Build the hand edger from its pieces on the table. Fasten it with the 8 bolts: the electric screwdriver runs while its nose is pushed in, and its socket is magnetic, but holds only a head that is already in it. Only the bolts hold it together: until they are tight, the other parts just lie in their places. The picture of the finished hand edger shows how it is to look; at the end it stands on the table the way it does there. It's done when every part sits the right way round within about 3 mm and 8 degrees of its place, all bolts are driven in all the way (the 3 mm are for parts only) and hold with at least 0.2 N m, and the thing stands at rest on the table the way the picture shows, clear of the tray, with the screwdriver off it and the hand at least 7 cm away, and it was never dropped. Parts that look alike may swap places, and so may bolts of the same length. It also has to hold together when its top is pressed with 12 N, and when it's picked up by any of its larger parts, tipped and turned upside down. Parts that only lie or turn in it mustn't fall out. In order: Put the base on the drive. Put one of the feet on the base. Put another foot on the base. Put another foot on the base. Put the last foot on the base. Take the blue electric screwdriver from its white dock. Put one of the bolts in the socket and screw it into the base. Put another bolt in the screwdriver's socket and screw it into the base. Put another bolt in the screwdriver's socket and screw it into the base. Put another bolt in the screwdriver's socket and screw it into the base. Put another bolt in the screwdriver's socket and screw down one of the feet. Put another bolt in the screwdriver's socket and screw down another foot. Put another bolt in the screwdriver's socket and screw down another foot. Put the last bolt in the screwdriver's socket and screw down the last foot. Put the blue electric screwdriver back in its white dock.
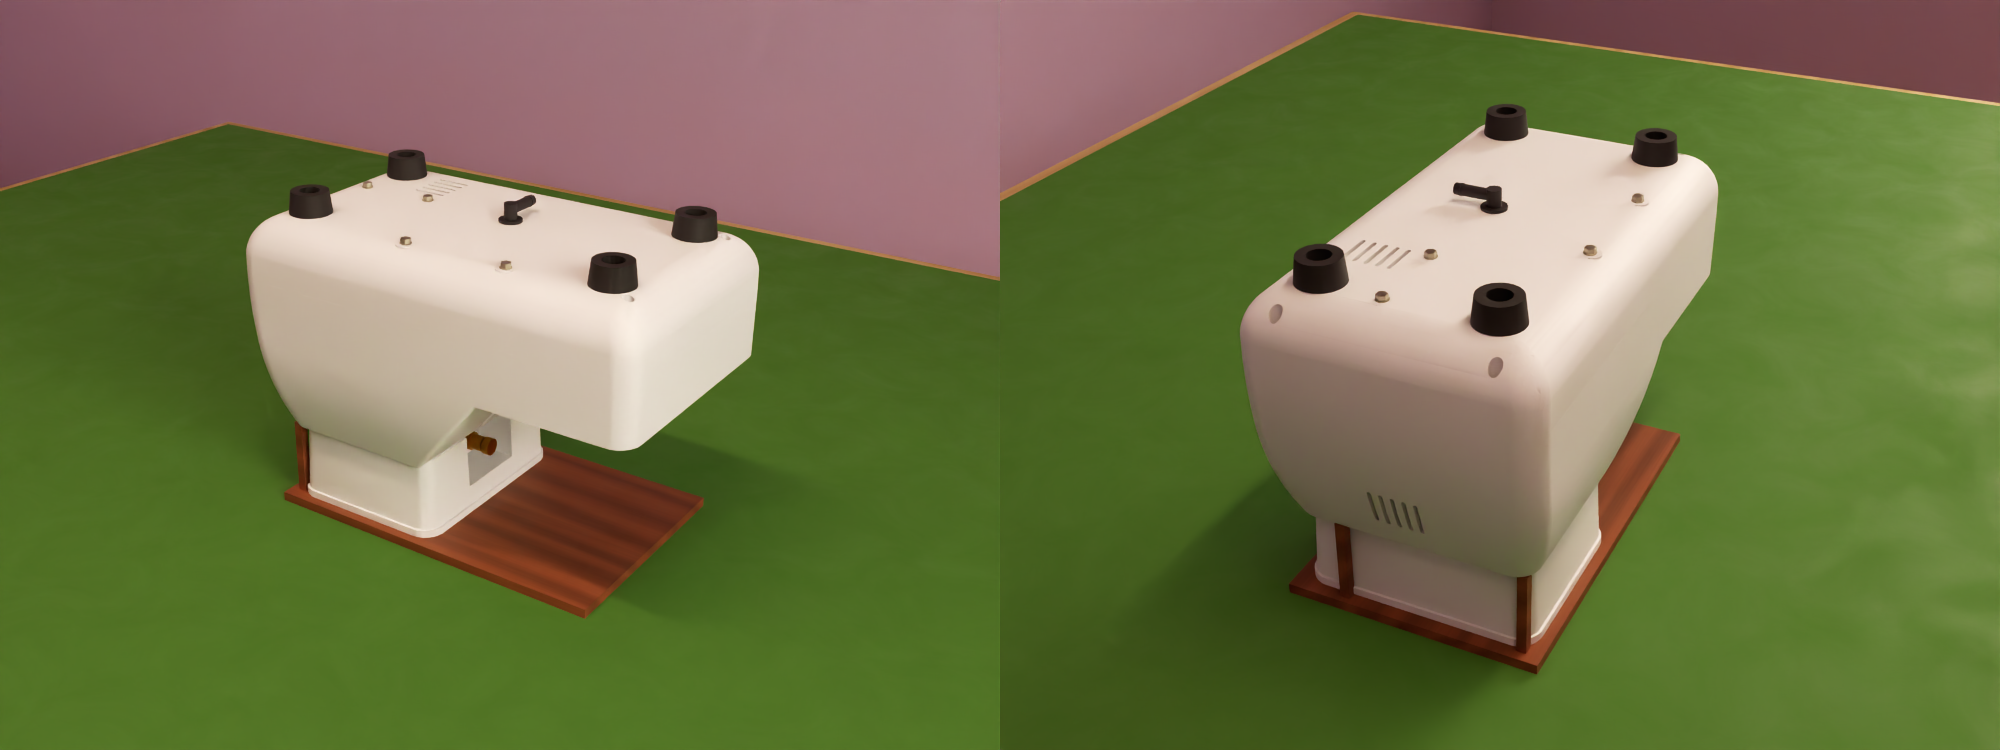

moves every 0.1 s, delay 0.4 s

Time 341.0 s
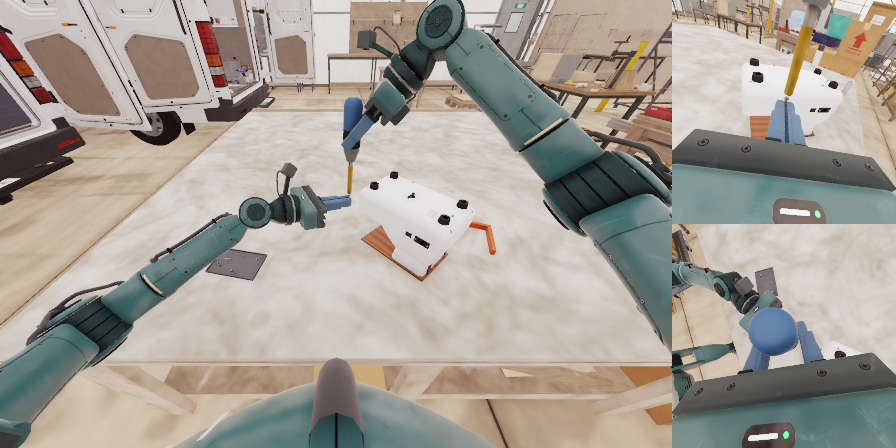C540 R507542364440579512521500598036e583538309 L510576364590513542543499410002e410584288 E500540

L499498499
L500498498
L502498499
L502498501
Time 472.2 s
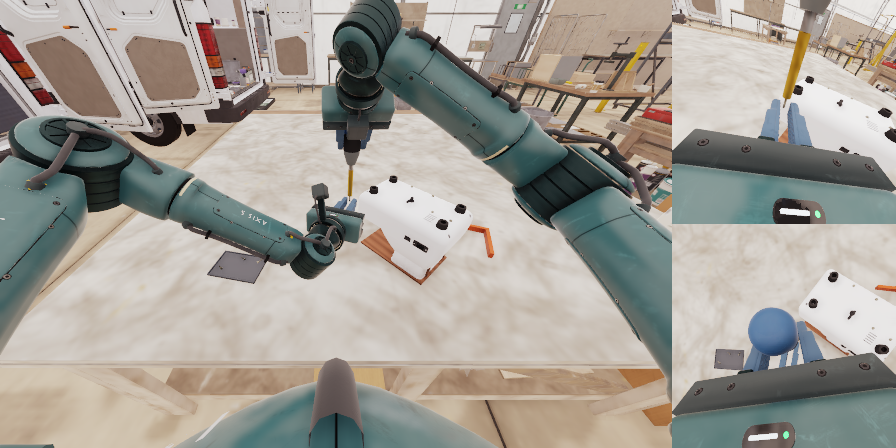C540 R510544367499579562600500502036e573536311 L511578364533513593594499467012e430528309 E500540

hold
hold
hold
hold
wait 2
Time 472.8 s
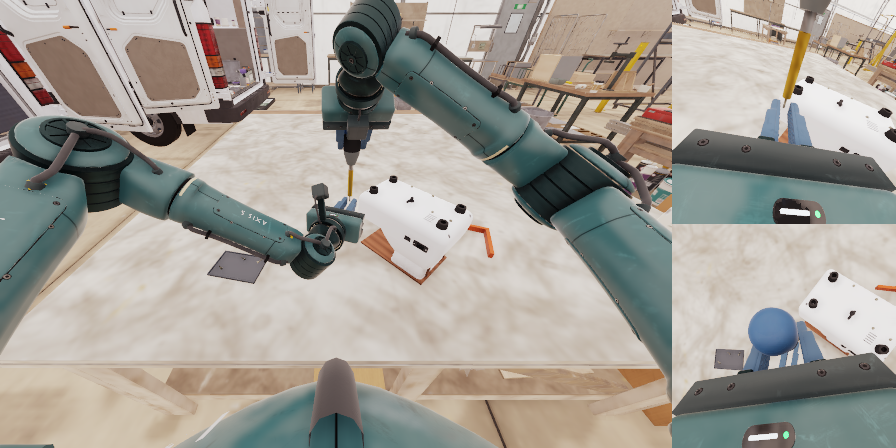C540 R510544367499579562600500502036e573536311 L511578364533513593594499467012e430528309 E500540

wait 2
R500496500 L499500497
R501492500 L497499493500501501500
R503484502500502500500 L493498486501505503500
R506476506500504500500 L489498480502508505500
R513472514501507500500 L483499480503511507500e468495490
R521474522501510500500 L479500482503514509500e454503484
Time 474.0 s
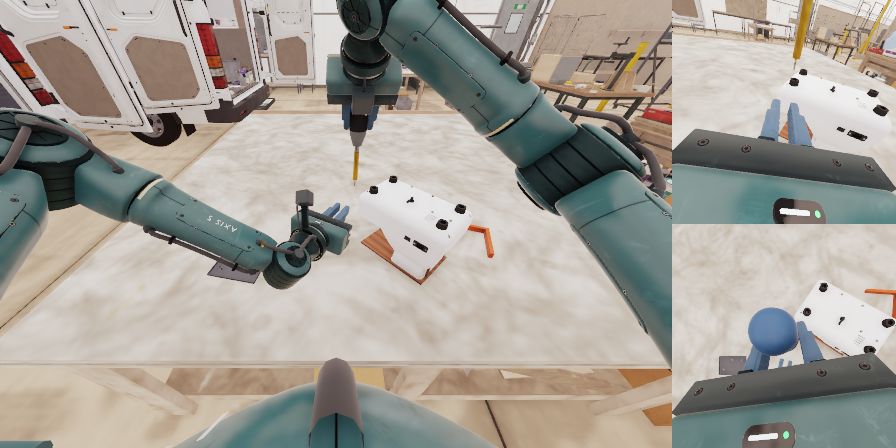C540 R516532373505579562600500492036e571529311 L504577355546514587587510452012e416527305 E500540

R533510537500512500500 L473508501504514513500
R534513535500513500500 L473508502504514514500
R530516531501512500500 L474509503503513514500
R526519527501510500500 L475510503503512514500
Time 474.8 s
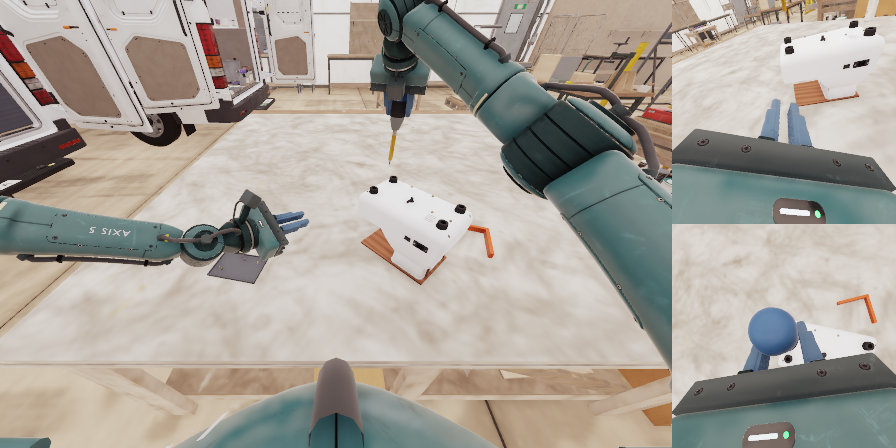C540 R543538402525579556591501458036e562525310 L481584354570529565550544426012e387530284 E500540

R501510501 L475512506501511517500
R500505501 L476513506501510516500
R500501500 L476513506500510517500
L477514506499509517500
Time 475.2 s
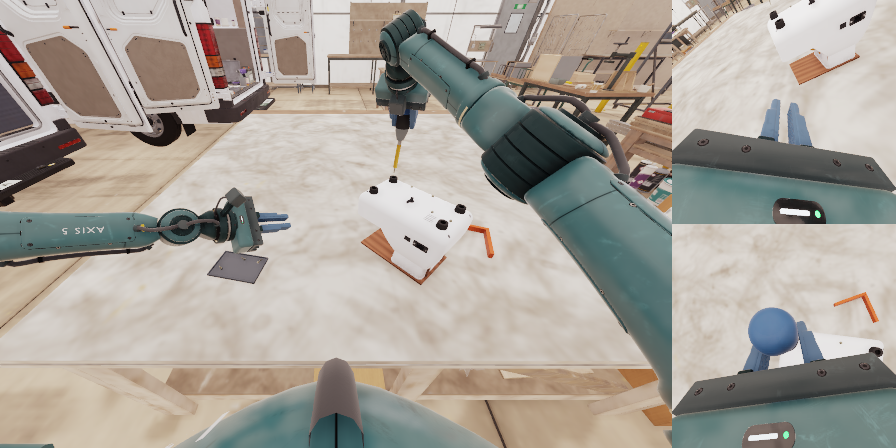C540 R547547406530579554587500451036e559527311 L469589356572546552522556420012e381536277 E500540

L477513507499509517500
L476514507498509517500e507492509
L475515507498509517500
L475515507497508517500
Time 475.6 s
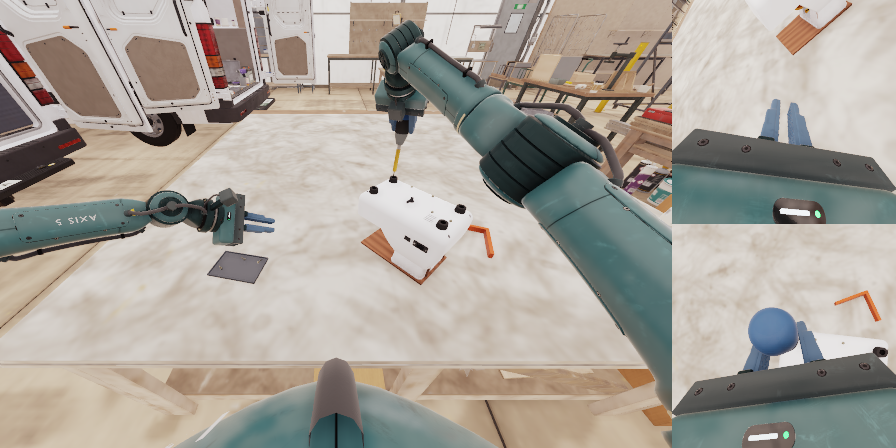C540 R547548406530579554587501451036e559528311 L460594359566561543499558419012e381537277 E500540

L475516507496507518500
L476516508495507518500
L477516508495507517500
L477517507494507517500
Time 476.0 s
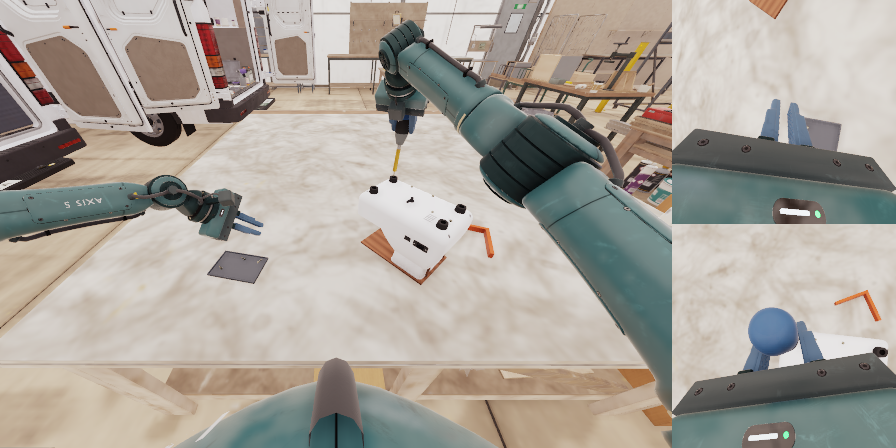C540 R547548406530579554587501451036e559528311 L449600362554578533474552419012e384535281 E500540

L478519506493506517500
L479520505492505517500
L482522503492505517500e525499521
L484523503491504517500
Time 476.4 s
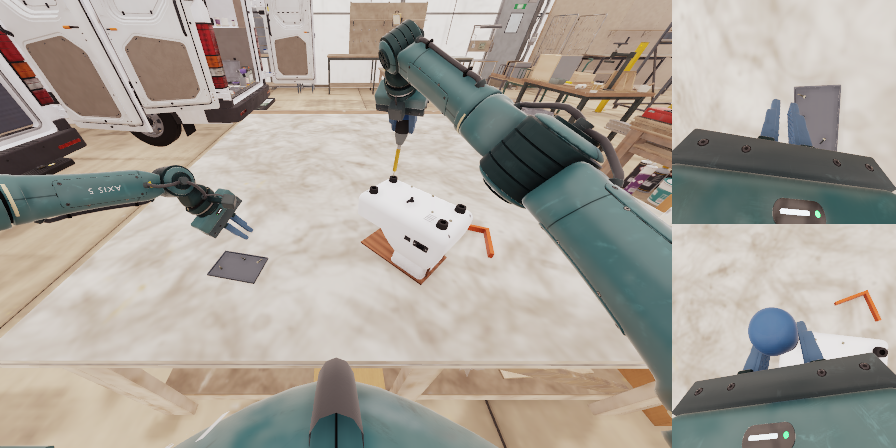C540 R547548406530579554587501451036e559528311 L439607365535591522454537419012e390533288 E500540

L488524502492503515500
L492525500493502512500
L495523500495501507500e514518509
L498520500498501504500
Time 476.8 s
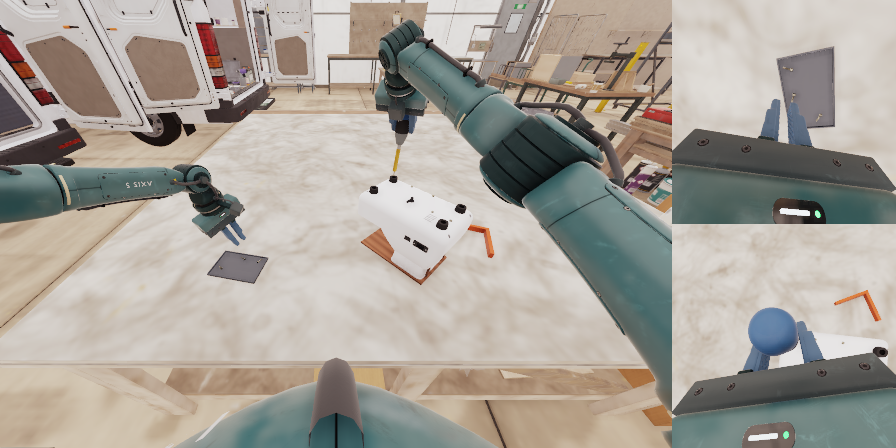C540 R547548406530579554587501451036e559528311 L430617367510599506441510420012e401534297 E500540

L500514500
L501507500500500500500
hold
hold
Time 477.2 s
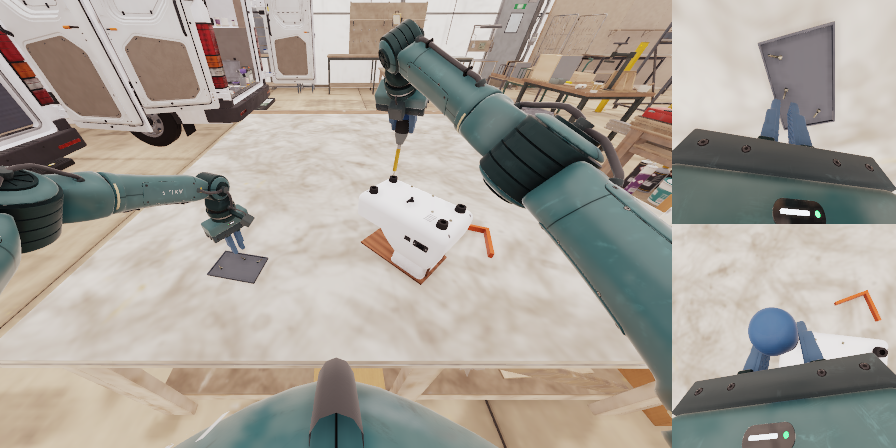C540 R547548406530579554587501451036e559528311 L428626367500600500439500421012e408540302 E500540

hold
hold
hold
hold
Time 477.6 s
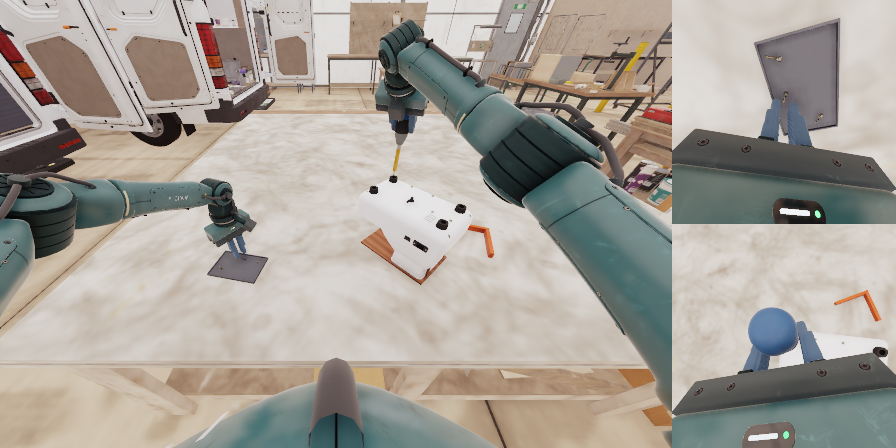C540 R547548406530579554587501451036e559528311 L429628367500600500439500421012e408541302 E500540

hold
hold
hold
hold
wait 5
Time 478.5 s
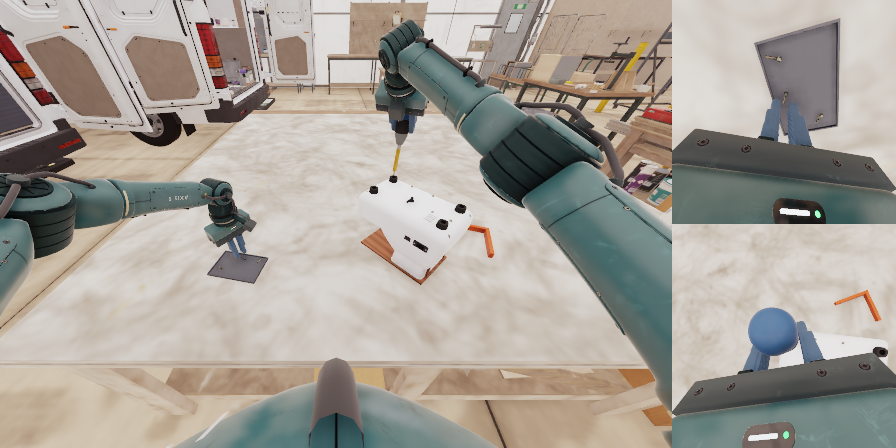C540 R547548406530579554587501451036e559528311 L429628367500600500439500421012e408541302 E500540

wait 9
R500500500
R502502502
R502504503
R501504502
R500503500
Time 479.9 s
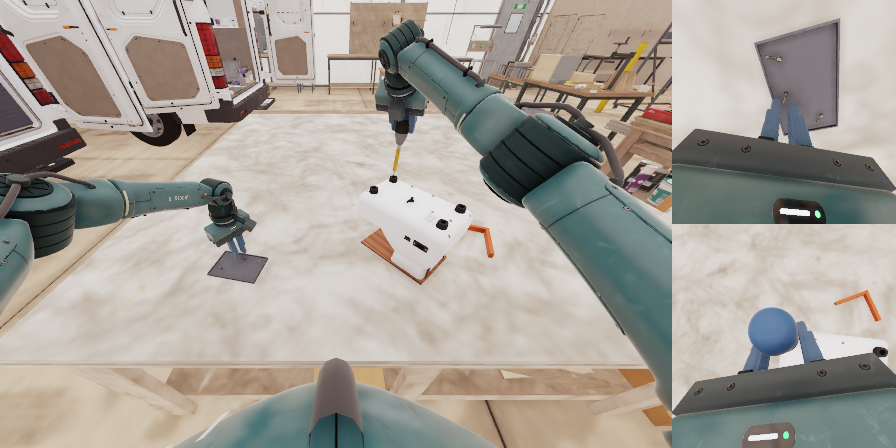C540 R547548406530579554587501451036e559528311 L429628367500600500439500421012e408541302 E500540

R500503499
R500503499
R500503499
R500502499
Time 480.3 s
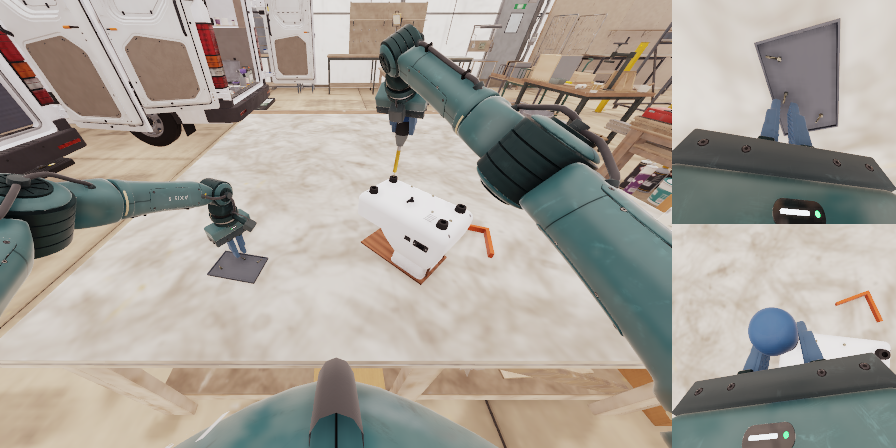C540 R547550407530579554587501451036e559529311 L429628367500600500439500421012e408541302 E500540

R500501500
R500501500
R499501499
R499501499
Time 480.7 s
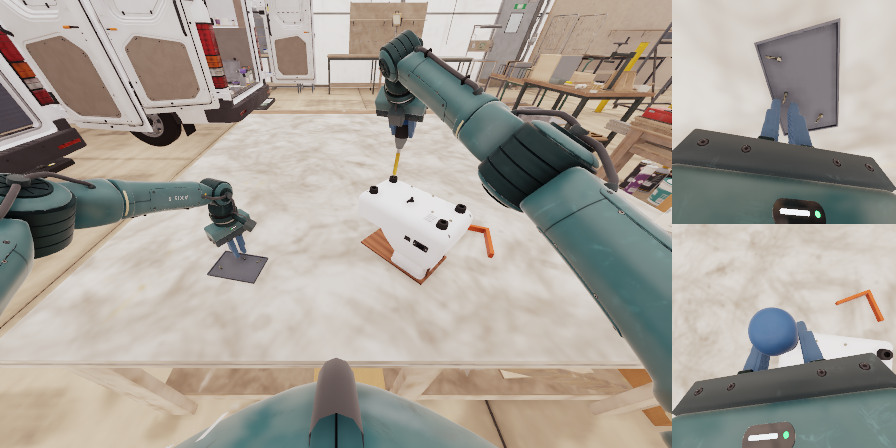C540 R547551407530579554587501451036e560530311 L429628367500600500439500421012e408541302 E500540

hold
hold
hold
hold
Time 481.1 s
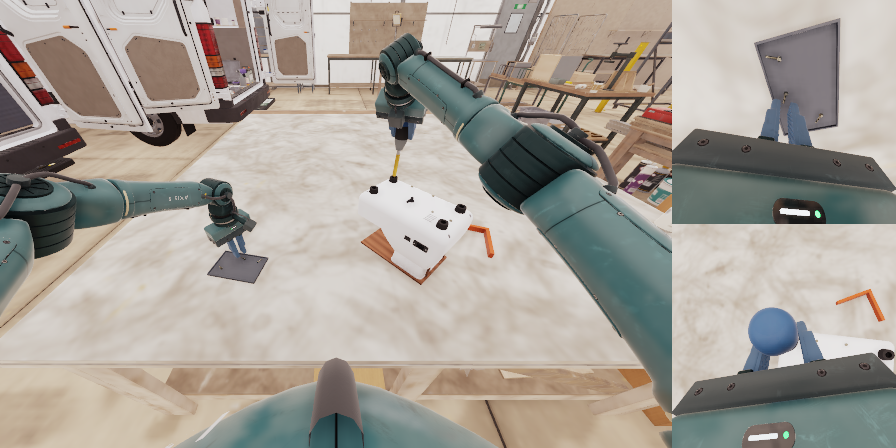C540 R547552407530579554587501451036e560531312 L429628367500600500439500421012e408541302 E500540

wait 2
R500499500
R501501500
R501502500
R501503500
R500502501
hold
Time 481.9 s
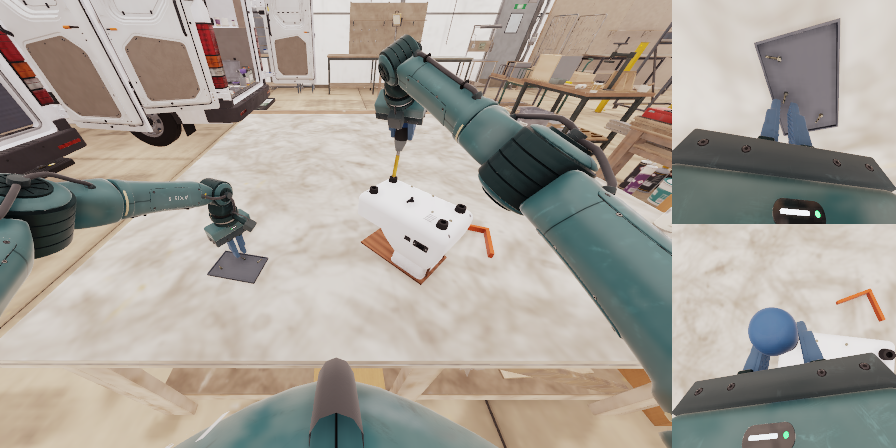C540 R547553407530579554587501451036e560531312 L429628367500600500439500421012e408541302 E500540

R500500501
R500500500
hold
R500501499
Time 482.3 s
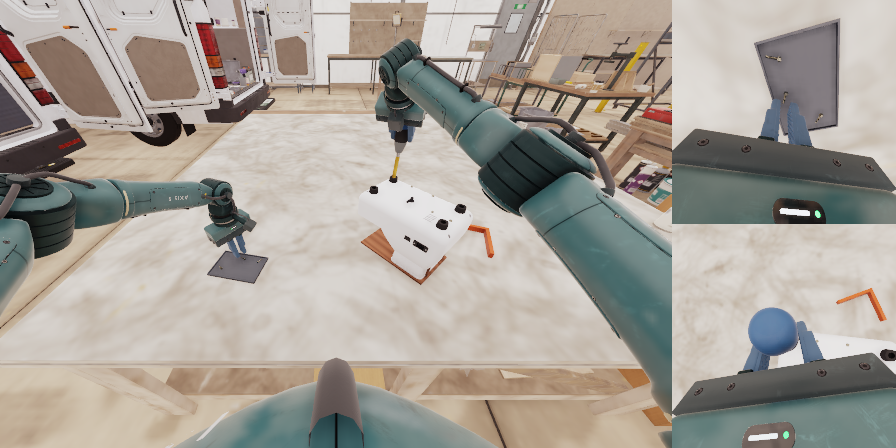C540 R548554408530579554587501451036e560532312 L429628367500600500439500421012e408541302 E500540

R501501499
R502501499
R502501501
R502501502
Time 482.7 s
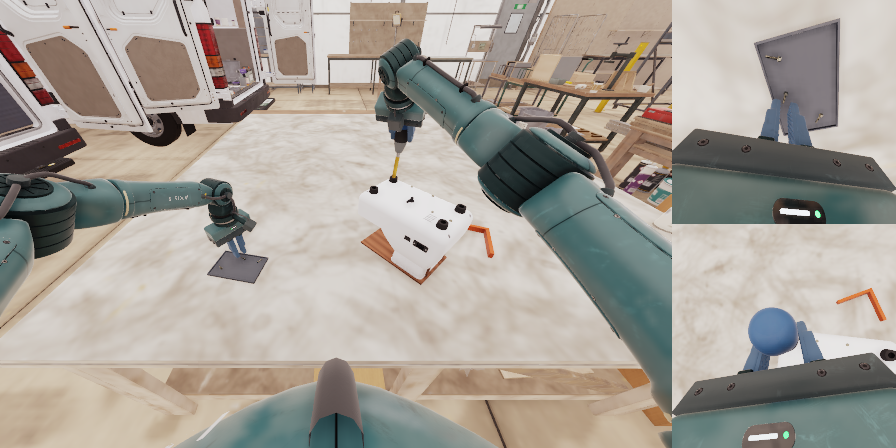C540 R547554408530579554587501451036e561532312 L429628367500600500439500421012e408541302 E500540

R500501502
R498501502
R498501501
R498501499
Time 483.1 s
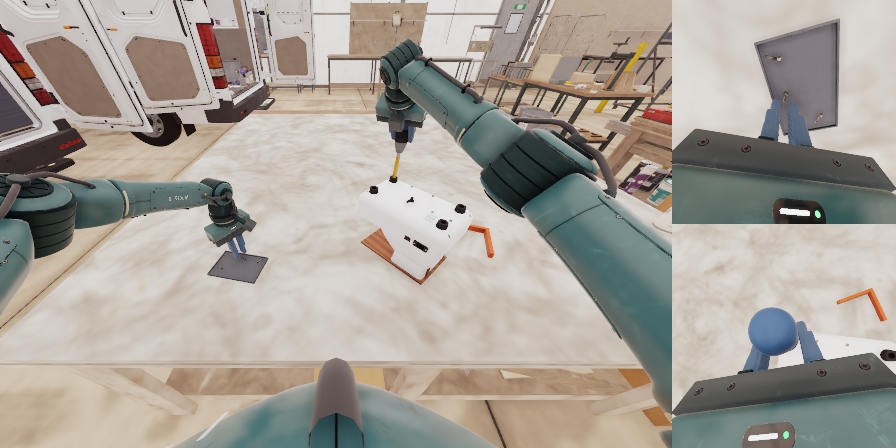C540 R548554408529579554587501451036e561532312 L429628367500600500439500421012e408541302 E500540

R500501498
R501501498
R502501499
R502501501
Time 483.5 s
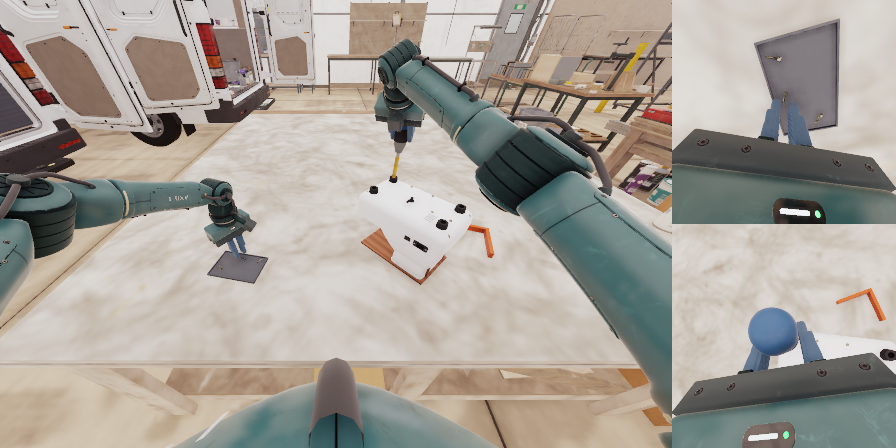C540 R547554408530579554587500451036e560532312 L429628367500600500439500421012e408541302 E500540

R502500502
R500500502
hold
hold
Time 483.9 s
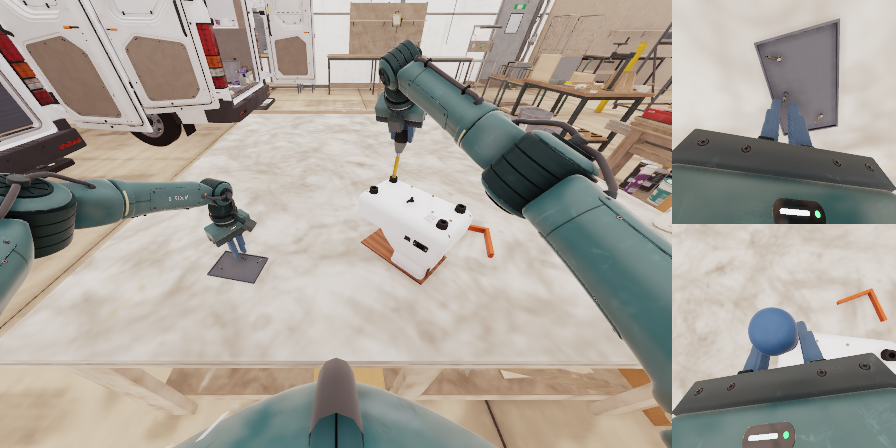C540 R548554407529579554587501451036e562533312 L429628367500600500439500421012e408541302 E500540

R500500500
hold
hold
hold
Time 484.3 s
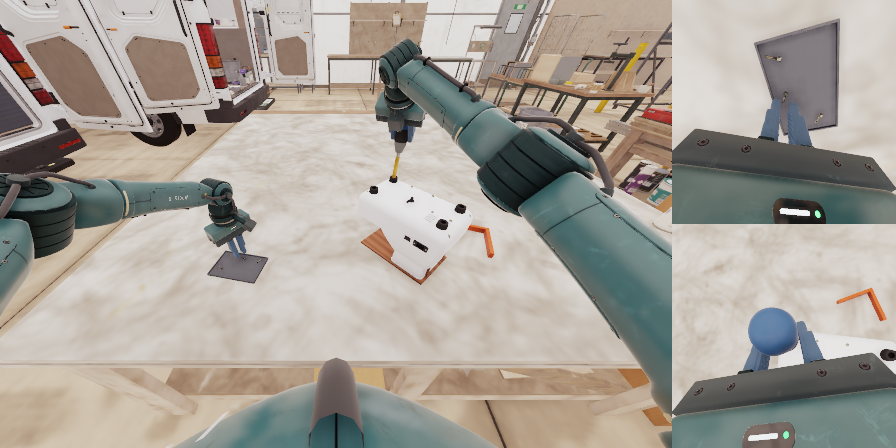C540 R548554408530579553587501451036e560532312 L429628367500600500439500421012e408541302 E500540

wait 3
R500501500
R500502500
R500504500
hold
R501504501
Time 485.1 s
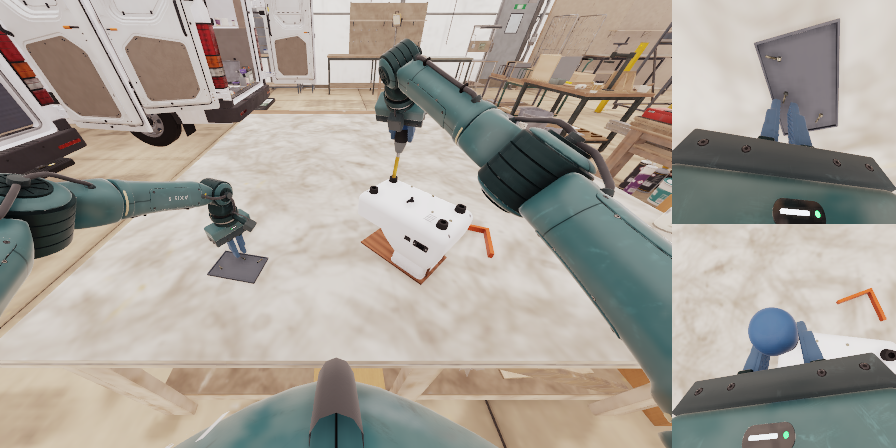C540 R547554408530579554587501451036e560532312 L429628367500600500439500421012e408541302 E500540

hold
hold
hold
hold
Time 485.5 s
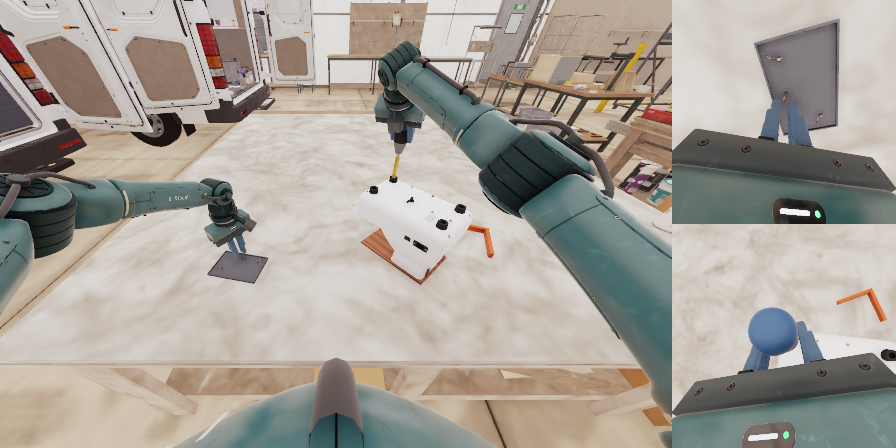C540 R547554408530579554587501451036e561533312 L429628367500600500439500421012e408541302 E500540

hold
R500505501
hold
hold
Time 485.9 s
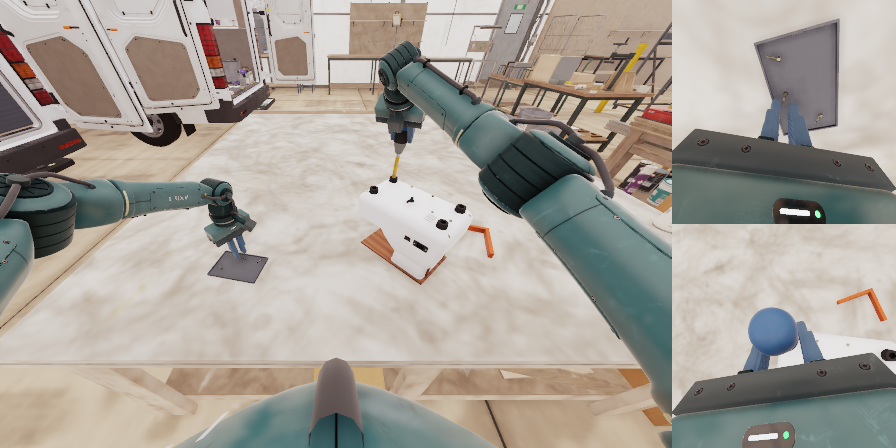C540 R547554408530579554587501451036e561533312 L429628367500600500439500421012e408541302 E500540

hold
R501505501
hold
hold
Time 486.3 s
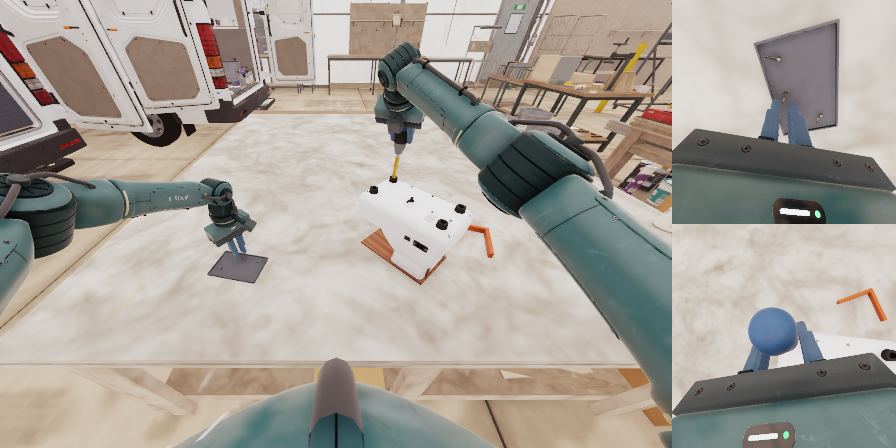C540 R547555408530579554587500451036e561533312 L429628367500600500439500421012e408541303 E500540

R501505501
hold
R501505501
R501506501
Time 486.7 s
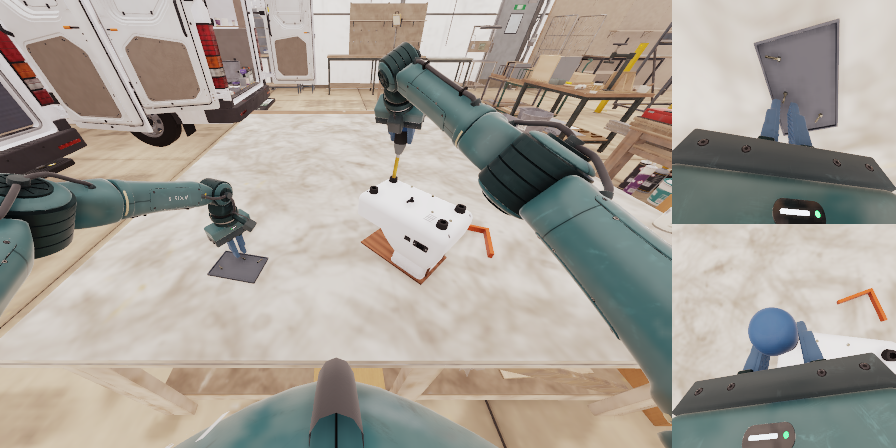C540 R547555408530579554587501451036e561533312 L429628367500600500439500421012e408541302 E500540

hold
hold
hold
hold
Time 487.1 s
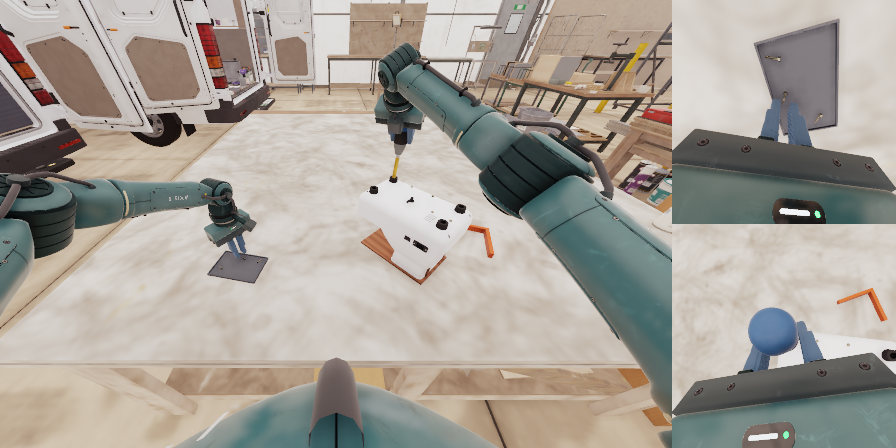C540 R547555408530579554587501451036e561533312 L429628367500600500439500421012e408541303 E500540

R500506501
hold
hold
hold
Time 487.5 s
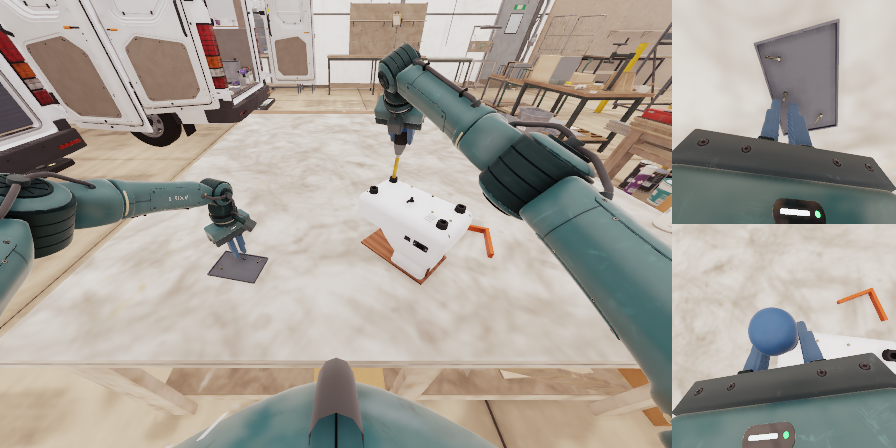C540 R547555408530579554587501451036e561533312 L429628367500600500439500421012e408541303 E500540

R501506501
hold
hold
hold
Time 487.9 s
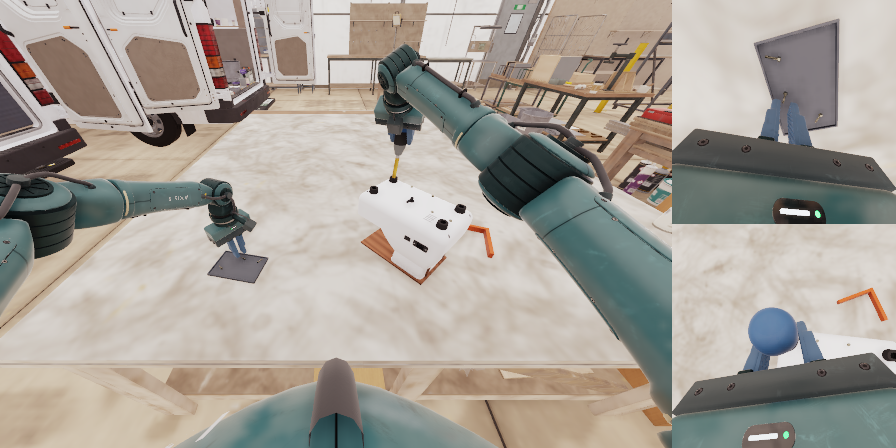C540 R547556408530579554587501451036e561533312 L429628367500600500439500421012e408541303 E500540

hold
R501506501
hold
hold
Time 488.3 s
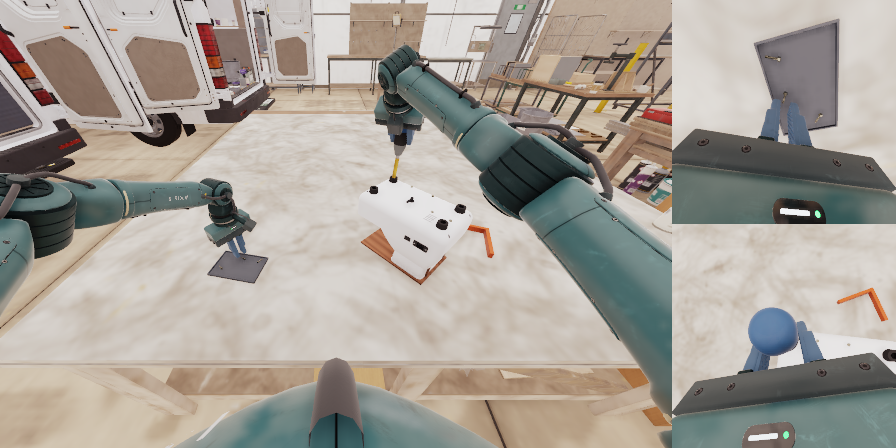C540 R547556408530579554587501451036e561534312 L429628367500600500439500421012e408541303 E500540

hold
R501506501
hold
hold
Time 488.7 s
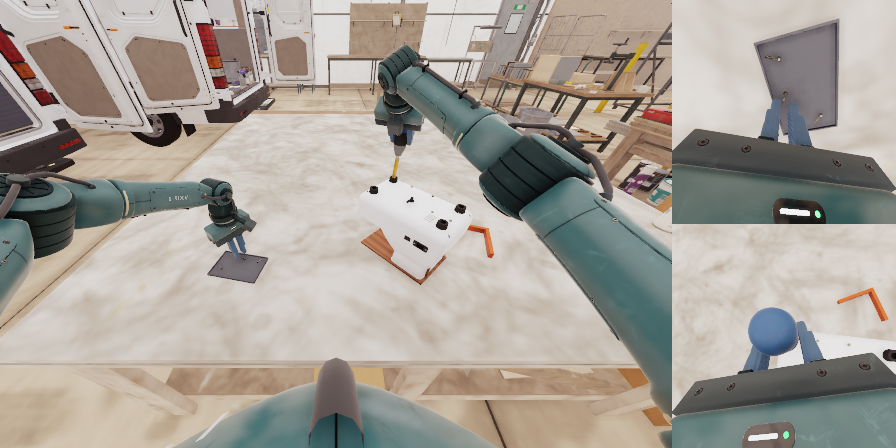C540 R547556408530579554587501451036e562534312 L429628367500600500439500421012e408541303 E500540

R501506501
hold
L500501500
L503504498
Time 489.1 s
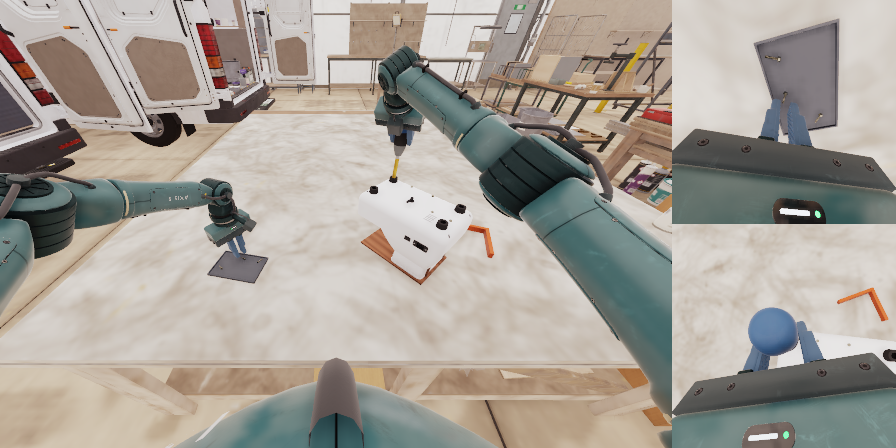C540 R547556408530579554587501451036e562534312 L429628367500600500439500421012e408541303 E500540

R501506501 L506507496500501500500
L507509495
L507509495500501500500
R501506501 L505508496500501500500
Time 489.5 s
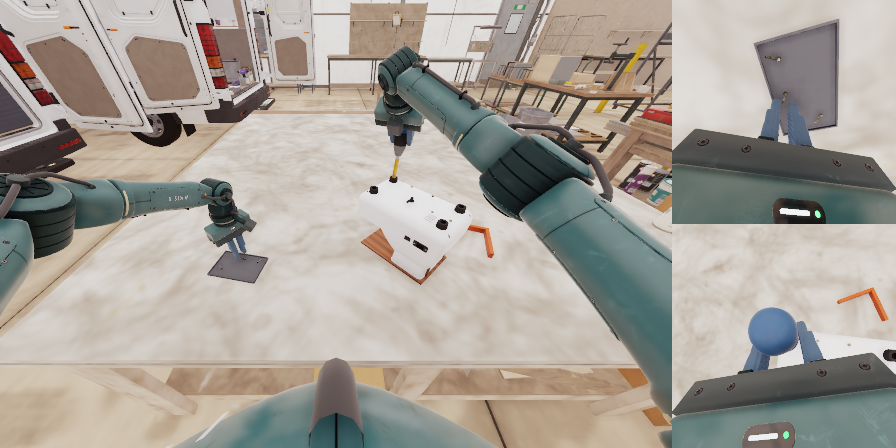C540 R547556408530579554587501451036e562534312 L429628367501600500439500421012e408542302 E500540

L502507499
L501506500
R501506501 L500504500
R501506501 L500502500
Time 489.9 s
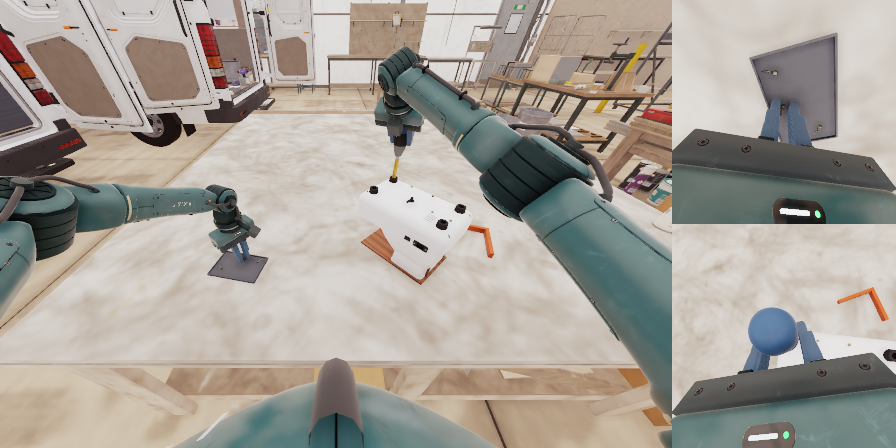C540 R547556408530579554587501451036e562534312 L432632365501600500438500422012e408543302 E500540

hold
L500502500500500500495
hold
L501502501500500500500
